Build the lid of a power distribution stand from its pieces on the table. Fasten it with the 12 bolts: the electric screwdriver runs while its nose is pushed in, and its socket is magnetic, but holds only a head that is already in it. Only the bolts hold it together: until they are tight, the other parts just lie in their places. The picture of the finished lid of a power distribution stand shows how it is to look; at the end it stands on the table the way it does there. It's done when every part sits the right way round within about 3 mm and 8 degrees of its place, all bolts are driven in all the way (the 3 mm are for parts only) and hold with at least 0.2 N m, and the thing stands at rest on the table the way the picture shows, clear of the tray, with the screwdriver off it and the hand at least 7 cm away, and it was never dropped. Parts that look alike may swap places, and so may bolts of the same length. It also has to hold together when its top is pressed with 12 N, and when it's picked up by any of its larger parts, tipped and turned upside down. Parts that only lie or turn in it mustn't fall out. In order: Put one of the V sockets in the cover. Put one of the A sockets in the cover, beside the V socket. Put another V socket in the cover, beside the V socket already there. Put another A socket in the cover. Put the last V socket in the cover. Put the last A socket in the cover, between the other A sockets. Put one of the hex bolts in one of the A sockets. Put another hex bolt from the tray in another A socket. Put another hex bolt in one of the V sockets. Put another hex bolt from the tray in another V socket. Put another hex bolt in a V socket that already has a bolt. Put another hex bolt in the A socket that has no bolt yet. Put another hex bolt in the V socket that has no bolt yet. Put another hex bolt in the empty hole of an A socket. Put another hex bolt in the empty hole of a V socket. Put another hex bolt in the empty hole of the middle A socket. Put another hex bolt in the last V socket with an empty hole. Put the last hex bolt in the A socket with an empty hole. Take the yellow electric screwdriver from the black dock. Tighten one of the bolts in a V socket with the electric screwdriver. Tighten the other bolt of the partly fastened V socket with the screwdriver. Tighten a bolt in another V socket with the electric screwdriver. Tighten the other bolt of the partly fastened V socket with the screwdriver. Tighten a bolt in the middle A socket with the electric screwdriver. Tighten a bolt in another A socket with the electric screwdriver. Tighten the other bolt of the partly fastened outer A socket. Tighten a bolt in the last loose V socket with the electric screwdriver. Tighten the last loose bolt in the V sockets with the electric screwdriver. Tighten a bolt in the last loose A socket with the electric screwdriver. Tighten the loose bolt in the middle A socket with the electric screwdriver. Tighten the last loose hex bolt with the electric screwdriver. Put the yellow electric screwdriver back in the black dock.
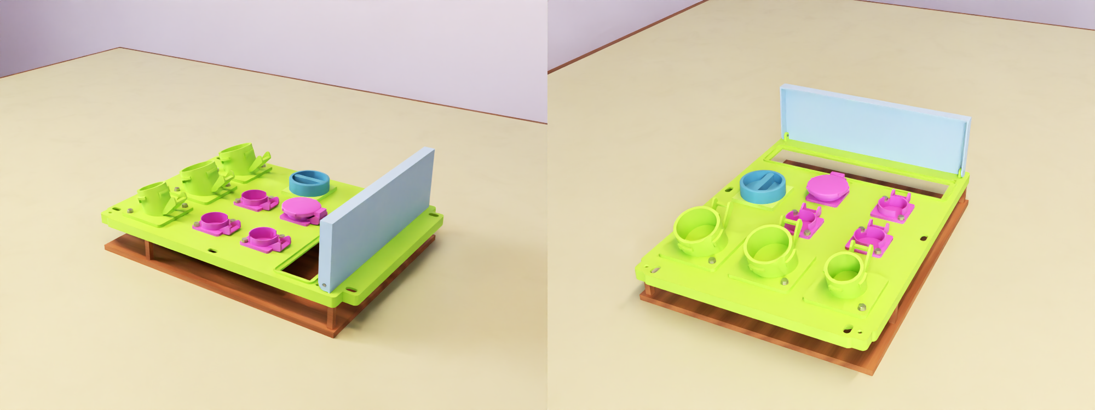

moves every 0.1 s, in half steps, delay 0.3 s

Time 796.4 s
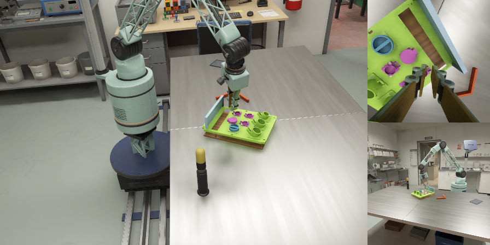C535 R542712581502595530468472591014e481551617

R511492608487478504500
R510498606486476503500
R509500607484476504500
R509500607482476504500
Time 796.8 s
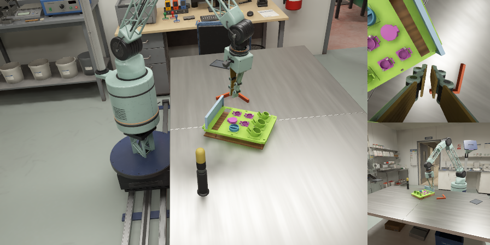C535 R546707602496598519456481588011e483542636

R506502606483476506500
R501500606483474506500
R498500608482472504500
R494500606482474504500
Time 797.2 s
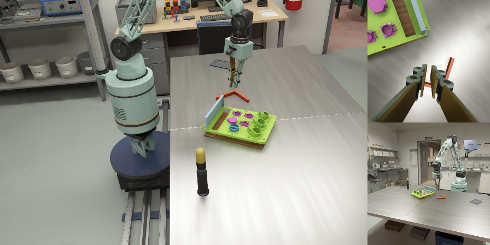C535 R549707624491599504442491581011e486536655

R492502605482474504500
R493504602483474506500
R494506601483474506500
R493508599483474506500
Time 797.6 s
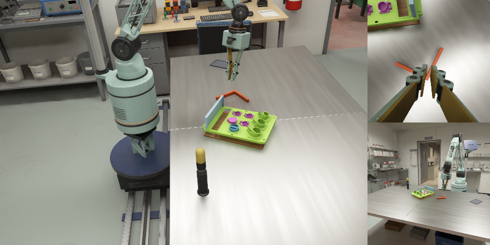C535 R548707647488598487427500569011e487533675

R489508599485474505500
R490508597485474505500
R491508594482474504500
R490508597482476504500
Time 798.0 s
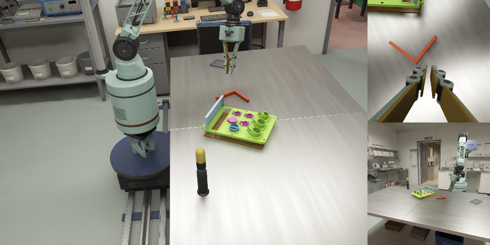C535 R547708668489595471415506553011e489532693

R486504598483476506500
R486506598485476505500
R484510599485474505500
R483512600483474506500
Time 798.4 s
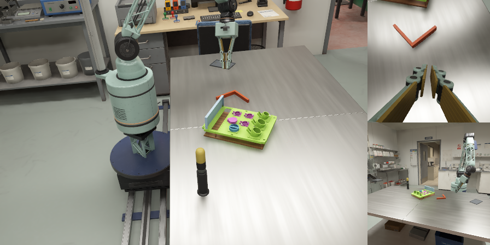C535 R545709688493590456407510535011e490535713

R482512603483476506500
R484512604483476506500
R484510604483476506500
R487512605484478504500
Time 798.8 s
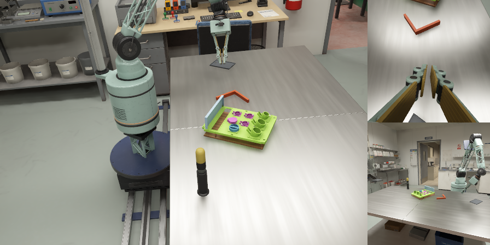C535 R542711710499583444402510515011e490539734

R484514606484478504500
R484518606487478504500
R486524603487480504500
R488534593488482504500
